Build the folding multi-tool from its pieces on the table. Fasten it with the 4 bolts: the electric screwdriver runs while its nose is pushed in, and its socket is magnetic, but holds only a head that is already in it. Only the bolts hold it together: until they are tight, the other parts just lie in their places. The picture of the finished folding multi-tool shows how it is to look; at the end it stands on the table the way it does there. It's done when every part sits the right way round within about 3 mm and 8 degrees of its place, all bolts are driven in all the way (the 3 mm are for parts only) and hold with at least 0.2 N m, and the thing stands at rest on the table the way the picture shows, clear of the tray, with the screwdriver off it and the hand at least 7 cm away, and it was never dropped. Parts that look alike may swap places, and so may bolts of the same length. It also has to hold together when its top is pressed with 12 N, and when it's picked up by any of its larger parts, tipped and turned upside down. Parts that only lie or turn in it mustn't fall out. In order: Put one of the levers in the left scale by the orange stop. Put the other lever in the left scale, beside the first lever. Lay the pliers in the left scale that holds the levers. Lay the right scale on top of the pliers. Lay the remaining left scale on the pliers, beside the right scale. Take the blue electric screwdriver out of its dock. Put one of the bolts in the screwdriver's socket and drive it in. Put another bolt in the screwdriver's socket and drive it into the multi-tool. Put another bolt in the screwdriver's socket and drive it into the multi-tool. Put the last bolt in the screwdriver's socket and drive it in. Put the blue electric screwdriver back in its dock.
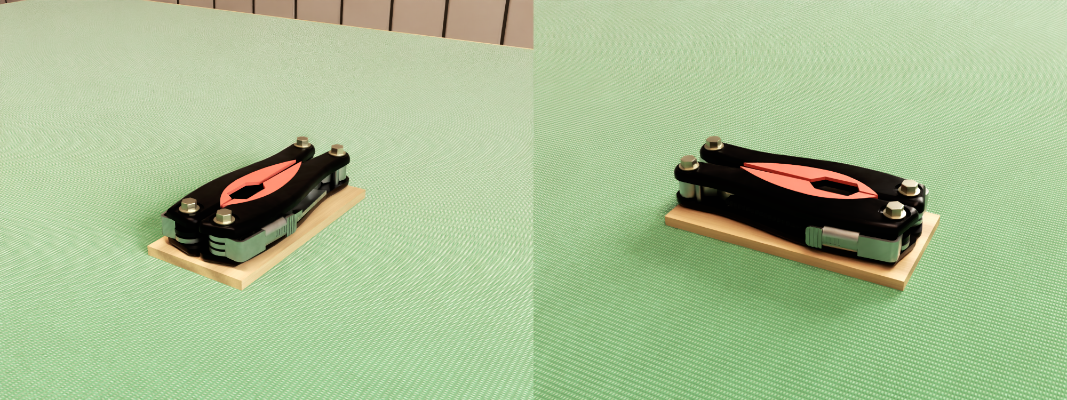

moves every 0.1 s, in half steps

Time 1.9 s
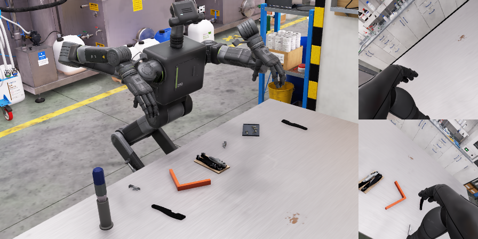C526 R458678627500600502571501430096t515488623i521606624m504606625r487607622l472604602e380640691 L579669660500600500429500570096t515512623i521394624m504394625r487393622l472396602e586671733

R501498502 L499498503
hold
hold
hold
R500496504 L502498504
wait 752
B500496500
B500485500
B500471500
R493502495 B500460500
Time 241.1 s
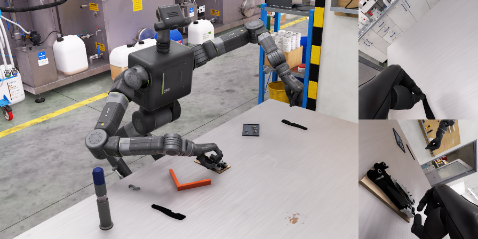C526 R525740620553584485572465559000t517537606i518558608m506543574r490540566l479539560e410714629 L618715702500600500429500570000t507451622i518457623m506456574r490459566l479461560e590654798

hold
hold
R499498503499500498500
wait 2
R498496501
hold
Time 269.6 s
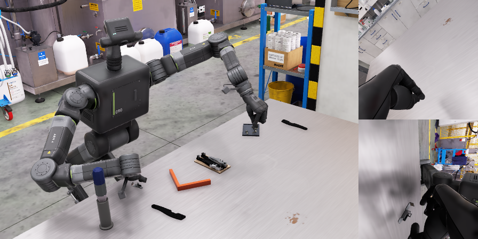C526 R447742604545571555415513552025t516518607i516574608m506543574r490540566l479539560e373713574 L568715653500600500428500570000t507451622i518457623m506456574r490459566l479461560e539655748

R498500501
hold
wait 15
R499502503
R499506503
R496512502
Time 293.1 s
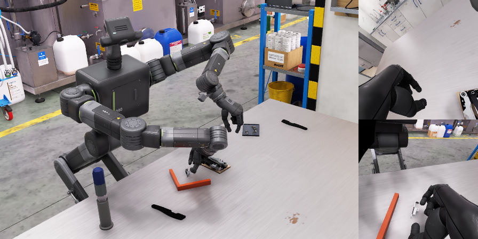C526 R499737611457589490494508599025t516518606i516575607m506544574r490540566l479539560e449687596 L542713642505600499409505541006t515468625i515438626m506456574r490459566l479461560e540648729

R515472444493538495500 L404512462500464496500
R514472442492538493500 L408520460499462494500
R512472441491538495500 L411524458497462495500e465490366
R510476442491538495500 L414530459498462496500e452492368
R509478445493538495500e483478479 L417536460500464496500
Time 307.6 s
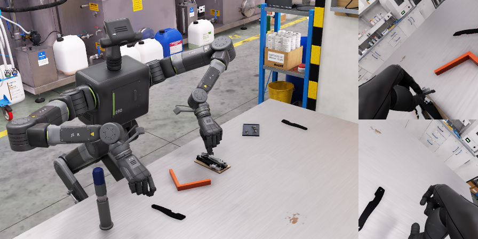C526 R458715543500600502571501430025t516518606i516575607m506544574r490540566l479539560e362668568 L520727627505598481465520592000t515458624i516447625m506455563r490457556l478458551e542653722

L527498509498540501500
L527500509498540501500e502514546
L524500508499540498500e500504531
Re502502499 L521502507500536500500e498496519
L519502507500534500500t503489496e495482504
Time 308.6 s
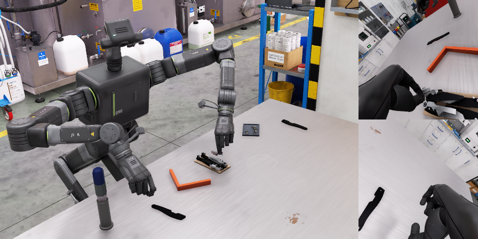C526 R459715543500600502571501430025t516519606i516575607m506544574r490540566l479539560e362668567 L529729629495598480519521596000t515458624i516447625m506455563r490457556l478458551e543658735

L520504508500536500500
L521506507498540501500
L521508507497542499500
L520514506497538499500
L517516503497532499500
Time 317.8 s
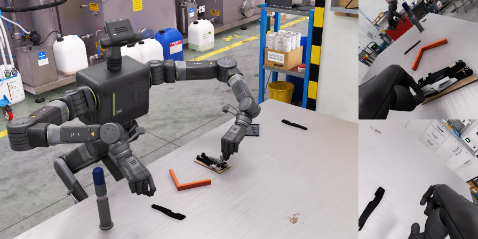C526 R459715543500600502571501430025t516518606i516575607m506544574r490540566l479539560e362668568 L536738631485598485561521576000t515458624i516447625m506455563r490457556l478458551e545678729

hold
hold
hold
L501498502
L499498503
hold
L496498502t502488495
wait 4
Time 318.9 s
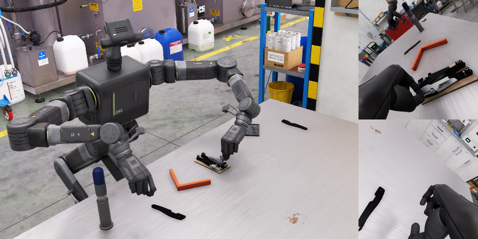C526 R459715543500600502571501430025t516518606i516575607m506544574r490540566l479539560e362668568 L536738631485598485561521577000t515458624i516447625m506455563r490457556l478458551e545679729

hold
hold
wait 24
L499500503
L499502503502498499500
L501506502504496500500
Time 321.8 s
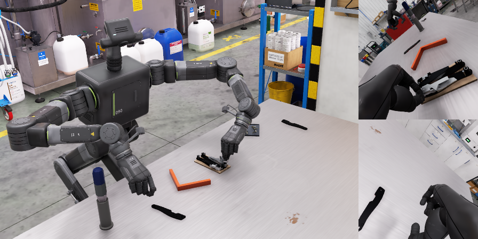C526 R459715543500600502571501430025t516519606i516575607m506544574r490540566l479539560e362668568 L536738632486598486560520577000t515458624i516447625m506455563r490457556l478458551e545679729

L501506502504494500500
L501506502504494500500
hold
L499498503502498499500
L499498503
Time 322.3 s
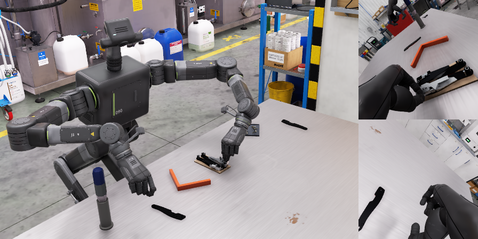C526 R459715543500600502571501430025t516519606i516575607m506544574r490540566l479539560e362668568 L536739632486598488558518580000t515458624i516447625m506455563r490457556l478458551e545678729

hold
hold
Lt502490497i502510497
Lt501496499i501504499
Lt500501500i500499500
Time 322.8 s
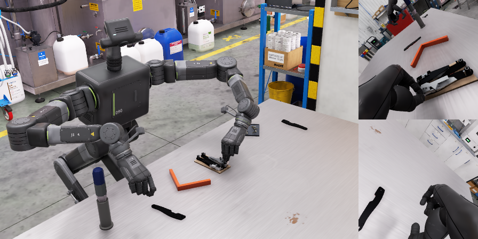C526 R459715543500600502571501430025t516519606i516575607m506544574r490540566l479539560e362668568 L536739632486598488557518580000t515458624i517446626m506455563r490457556l478458551e545678729

hold
L500498504t500502499i499498499
L502496504t500502500
L502496504t500504500i499496500
L502492504t500504500m500500501
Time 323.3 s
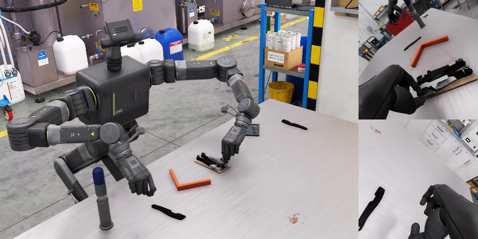C526 R459715543500600502571501430025t516518606i516575607m506544574r490540566l479539560e362668568 L536739632486598488557518580000t515462624i516443625m506455563r490457556l478458551e545678729

L502492504t500504500m500500502r500500503l500501501
L501490502m500501507r500503506l501502505
L501492502m500503506r500502504l500502504
Lm500501507r500502506l501501506
L499496503m500499504r500501505l500501504
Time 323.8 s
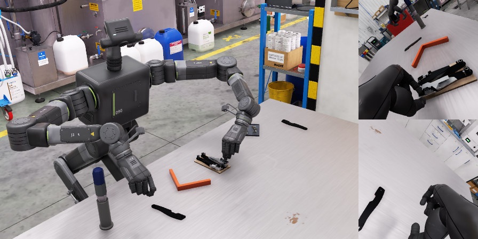C526 R459715543500600502571501430025t516518606i516575607m506544574r490540566l479539560e362668568 L537738632486598488558518580001t515465624i516441625m506457570r490459563l479460557e545678729

Lm500499504l500501504
Ll500500502
hold
Lm500500501
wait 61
L498496501498498501500t500506500i499494500
L497496499494494501500t500512500i499489500
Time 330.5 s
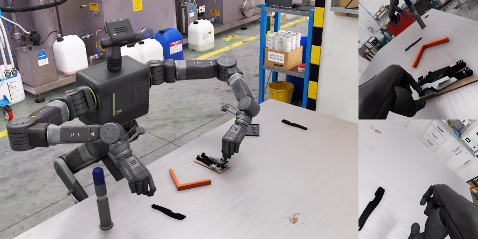C526 R459715543500600502571501430025t516518606i516575607m506544574r490540566l479539560e362668568 L537737632486598487557519580005t515468624i515438625m506456574r490460566l479461560e545678730

L494496496489486501500t500515500i499486500
L488500493485478501500
L485502492483476502500i500494500e496504529
L486506494483480502500
L488508494487486500500
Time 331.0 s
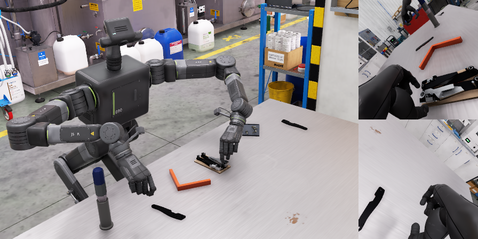C526 R458715543500600502571501430025t516518606i516575607m506544574r490540566l479539560e362667568 L534738629488595472543530585025t515481624i515426625m507456574r490460566l479461560e545679736

L492512497
L496506497
L496500497
L495496498
L496494500
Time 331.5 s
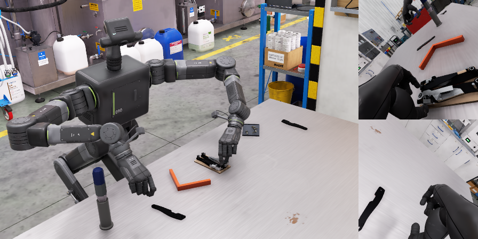C526 R459715543500600502571501430025t516519606i516575607m506544574r490540566l479539560e362667568 L533740628489595471541531586025t515481624i515426625m507456574r490460566l479461560e544680736

L497492499
hold
hold
L498496501
hold
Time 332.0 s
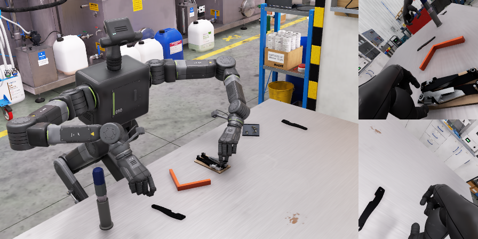C526 R459715543500600502571501430025t516518606i516575607m506544574r490540566l479539560e362667568 L533739628489595471541531586025t515481624i515426625m507456574r490460566l479461560e544679736

L498498501
hold
L497498504
hold
L498498501
Lt500499501
L500500500
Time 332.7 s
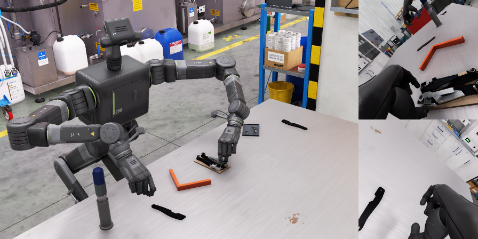C526 R459715543500600502571501430025t516519606i516575607m506544574r490540566l479539560e362667568 L533739628489595471541531586026t515481624i515426625m507456574r490460566l479461560e544679736

L500500500
Lt501499500
hold
L499498503
L502500504
L503500505
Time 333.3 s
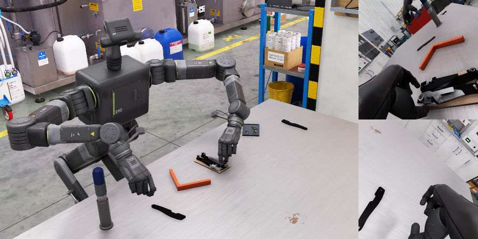C526 R459715543500600502571501430025t516519606i516575607m506544574r490540566l479539560e362667568 L533739628489595471541531586025t515481625i515426625m507456574r490460566l479461560e544680736

L504498505
hold
hold
hold
L499498503
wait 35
L499500503
L497500504
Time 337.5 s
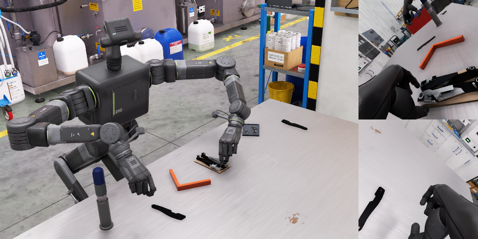C526 R459715543500600502571501430025t516518606i516575607m506544574r490540566l479539560e362667568 L534739629489595471541531586025t515481625i515426625m507456574r490460566l479461560e544680737

L495502504
L495500504
L496498502
L496494500
hold
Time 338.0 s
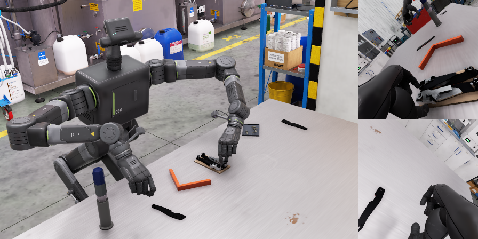C526 R459715543500600502571501430025t516518606i516575607m506544574r490540566l479539560e362667568 L533740629489595471541531586025t515481625i515426625m507456574r490460566l479461560e544680737

L497494499
hold
L498496501
L496496502
L496498502
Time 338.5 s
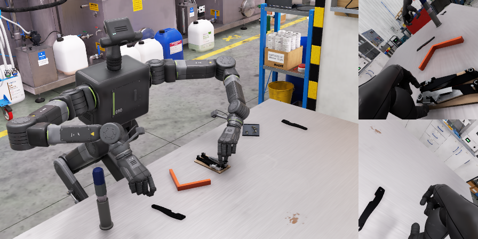C526 R459715543500600502571501430025t516518606i516575607m506544574r490540566l479539560e362667568 L532739629489595471541531586025t515481625i515426625m507456574r490460566l479461560e544680737

L496498502
L496498502t500500499
L496498502
hold
L500498500t500499500
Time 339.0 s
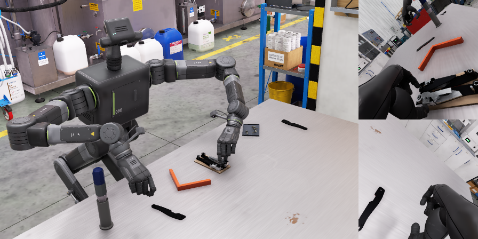C526 R459715543500600502571501430025t516518606i516575607m506544574r490540566l479539560e362667568 L532739629489595471541531586026t515482624i515426625m507456574r490460566l479461560e544680737

hold
L502498499
hold
L499500503t500498500
hold
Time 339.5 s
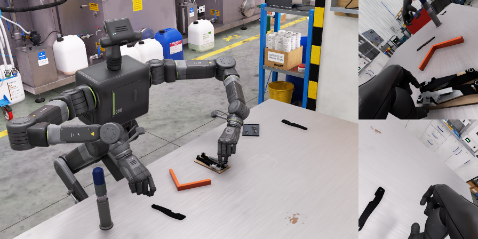C526 R459715543500600502571501430025t516518606i516575607m506544574r490540566l479539560e362667568 L532739629489595471541531586025t515481624i515426625m507456574r490460566l479461560e544680737

L500500504
L503498505
hold
L502498504t500501500
Lt500501500
hold
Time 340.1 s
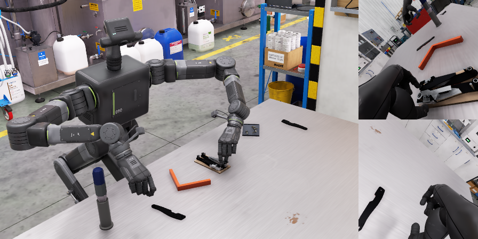C526 R459715543500600502571501430025t516518606i516575607m506544574r490540566l479539560e362667568 L533740629489595471541531586025t515481624i515426625m507456574r490460566l479461560e544680737

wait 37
L502498499
L505496497
L509494491
L512494488
L510496484e502496481
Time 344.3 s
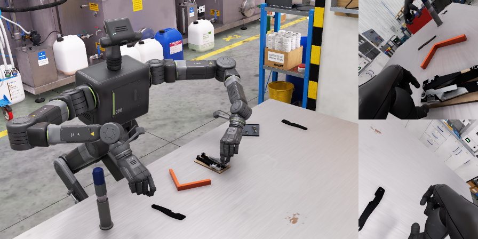C526 R459715543500600502571501430025t516518606i516575607m506544574r490540566l479539560e362667568 L535739627489595471541531586025t515481624i515426625m507456574r490460566l479461560e544681736

L506496486
L502496490500498500500
L498498496
L495496498
hold
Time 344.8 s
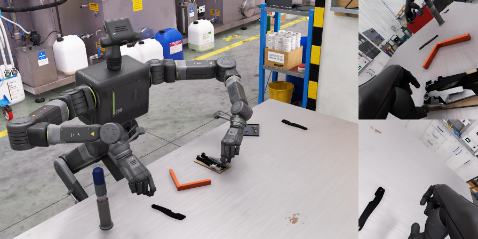C526 R459715543500600502571501430025t516519606i516575607m506544574r490540566l479539560e362667568 L535739625489595471541531586026t515481624i515426625m507456574r490460566l479461560e545680733

L497496499
hold
hold
hold
Lt501498500
hold
hold
hold
hold
Lt501497500
hold
hold
hold
hold
hold
Lt501497500
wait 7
Lt501497499
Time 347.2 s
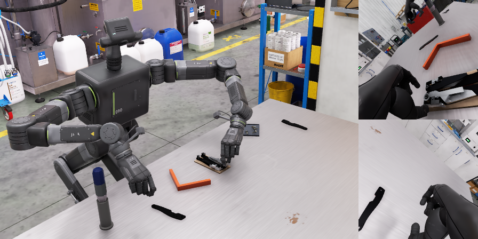C526 R459715543500600502571501430025t516519606i516575607m506544574r490540566l479539560e362667568 L535739625489595471541531586025t515481625i515426625m507456574r490460566l479461560e545680733

hold
Lt501498499
hold
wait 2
L500494504
L503490505
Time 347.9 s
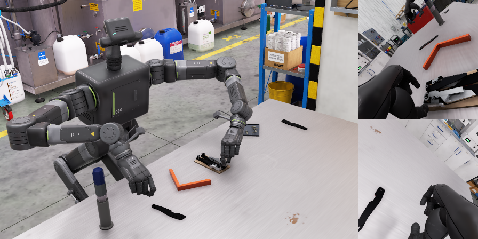C526 R459715543500600502571501430025t516519606i516575607m506544574r490540566l479539560e362667568 L535738625489595471541531586024t515480624i515426625m507456574r490460566l479461560e545680733

L503486505t501499500
L503484505t500500501
Lt499501501
Lt499501500
hold
Lt500501500
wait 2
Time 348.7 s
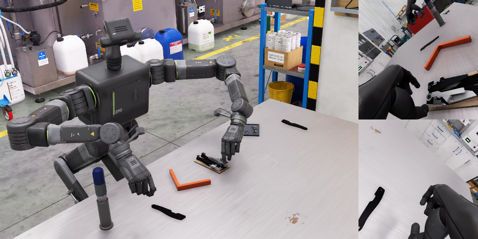C526 R459715543500600502571501430025t516518606i516575607m506544574r490540566l479539560e362667568 L536736626489595471541531586025t515481624i515426625m507456574r490460566l479461560e545679734

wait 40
L499496503
L501492502
L501486502
L500480500
L498474501
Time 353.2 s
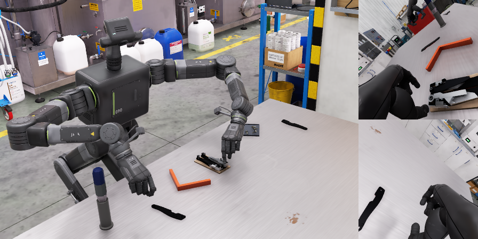C526 R459715543500600502571501430025t516518606i516575607m506544574r490540566l479539560e362667568 L536734626489595471541531586025t515481624i515426625m507456574r490460566l479461560e545678734

L500472500
L501474502
L499480503
L498484501
hold
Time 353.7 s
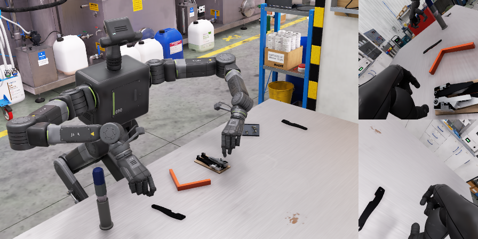C526 R459715543500600502571501430025t516519606i516575607m506544574r490540566l479539560e362667568 L536729625489595471541531586025t515481624i515426625m507456574r490460566l479461560e545676735

L498496501
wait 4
Lt500501500i500498500
Lt500508501i500490501
Lt500519501i500479501
Lt500526500i500476500
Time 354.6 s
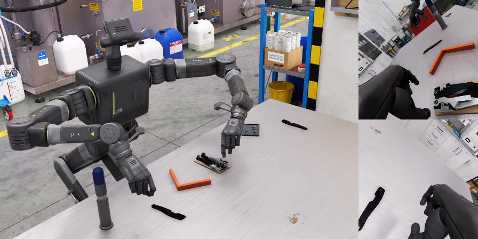C526 R459715543500600502571501430025t516519606i516575607m506544574r490540566l479539560e362667568 L536729625489595471541531586045t515493626i515410627m506456574r490460566l479461560e545676735

Lt500524497i500479497
Lt500515497
hold
hold
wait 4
R499498498t500503500i500498500 L499496503
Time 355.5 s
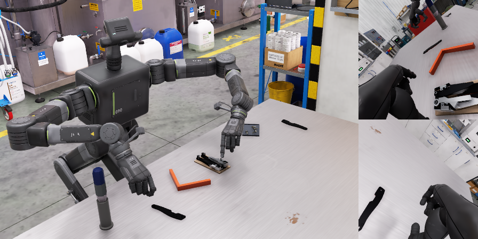C526 R459715543500600502571501430025t516519606i516575607m506544574r490540566l479539560e362667568 L536729625489595471541531586072t515512623i515395624m506456574r490460566l479461560e545676735

R498496487t500501500 L503494507500496500500
R500494471t501504500i501496499m500500497r500500497l500500498 L511488514503490501500e498480514
R500488449t501504500i501496499l501500497 L521480525505480502500
R497484428t501504499i501496499m500500497 L531470536507474501500
R488484415500498500500t500503499m500500497r500500497l501500497 L537468544508468503500
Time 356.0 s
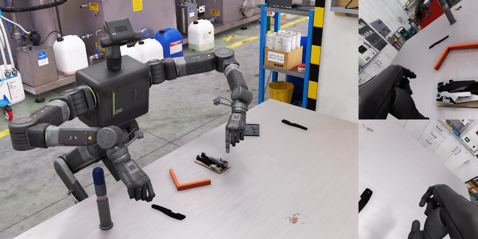C526 R458713531500600502571502430017t517524606i517569606m506544571r490540563l479539557e364667567 L541725631492596473527528592072t515512623i515395624m506456574r490460566l479461560e544670740

R475488412t500498500i499503501m500500503r500500502l500500502 L541466549510464502500
R458496413t500497501r500500502l500500502 L547464553510462502500
R442506417r500501503l500500502 L550464554510460502500e481460544
R428516424497498499500r500500502l500500501e478514504 L550468554511460504500
R417518433l500500501 L550470554511462504500
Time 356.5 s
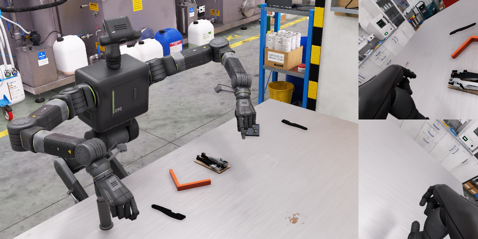C526 R445714510500600502572501431021t517522606i517572607m506544574r490541565l479539559e363668568 L554717644498598479494520598072t515512623i515394624m506456574r490460566l479461560e540662752

R410532450 L551486555512462503500
R410518461 L554476552510462502500
R402526472500498500500 L555480558510462502500
R400530477 L555480560511462504500
R405532486 L555480560512460503500
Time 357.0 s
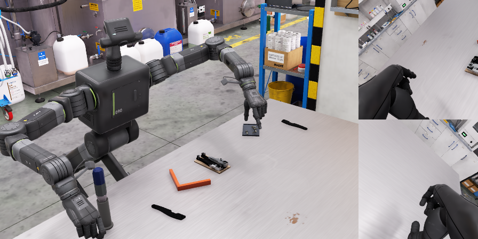C526 R421722501500600502573501432021t517521606i517572607m506544574r490540566l479539559e351674571 L568712659500599488461511592072t515512623i515394624m506456574r490460566l479461560e536662761

R409534495 L554482556512460503500
R407534505500498500500 L551484555512462501500
R400532508 L549486556510464502500
R395532513 L544490550510468502500
R396534519500498500500 L537494540507472501500
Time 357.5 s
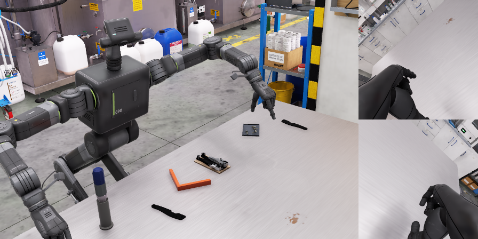C526 R397731502500600501574501432021t517521606i517572607m506544574r490540566l479539559e337676580 L580709672500600497435502576072t515512623i515394624m506456574r490460566l479461560e534663765

R397536525 L528498526507480501500
R397540530 L520500519504488500500
R401542534 L511500508
R414540534500498500500 L504500505500498500500
R432534530e470504534
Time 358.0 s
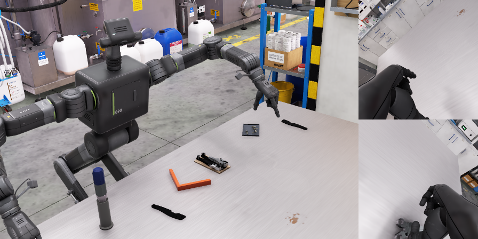C526 R373741509500600501575500434021t517521606i517572607m506544574r490540566l479539559e324676591 L584709675500600499429500570072t515512623i515394624m506456574r490460566l479461560e534663765

R450528522 Le500498500
R472518511e490506511
R488506503 L500494500e498490501
hold
hold
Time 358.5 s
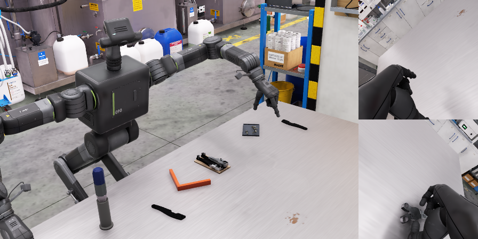C526 R367745511500600501575500434021t517521606i517572607m506544574r490540566l479539559e322676594 L584709675500600499429501570072t515512623i515394624m506456574r490460566l479461560e534663765

hold
hold
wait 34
R501500502
R501504502
R503508501
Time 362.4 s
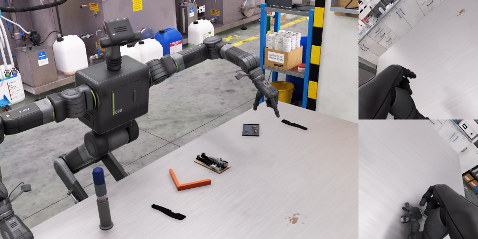C526 R368746511500600501575501434021t517521606i517572607m506544574r490540566l479539559e322676594 L584710675500600499429500570072t515512623i515394624m506456574r490460566l479461560e534663765

R504512498
R504512498499500503500
R502510499
hold
hold
